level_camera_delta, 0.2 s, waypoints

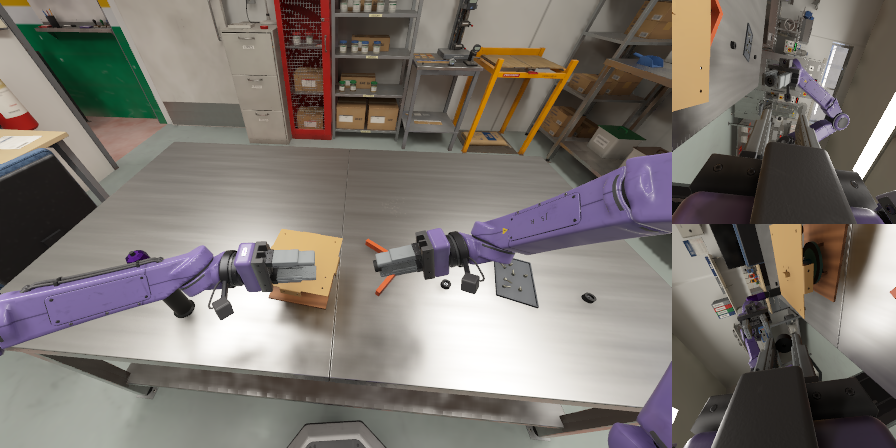R 97 411 293, -96 28 -5, 29 96 -4, 24. L -50 380 268, 100 0 5, 0 -100 0, 36. Base. Head -3 45. Camera 587, 0 71 71, 100 0 0

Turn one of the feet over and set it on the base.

R435481484503499523476 L500500500500500500500 B500500500 E499500
